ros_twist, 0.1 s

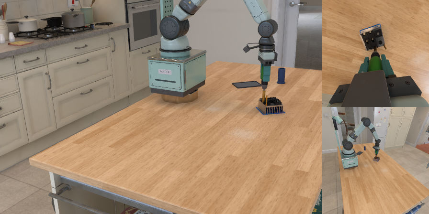R 455 -8 162, -1 0 -100, 53 -85 0, 35. Camera 955 -1665 642, -51 79 -34, 85 53 -4

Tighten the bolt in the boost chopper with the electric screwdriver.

twist: {linear: {x: -0.009, y: -0.002, z: -0.001}, angular: {x: 0.00, y: 0.00, z: 0.00}}
gripper: {position: 0.025}
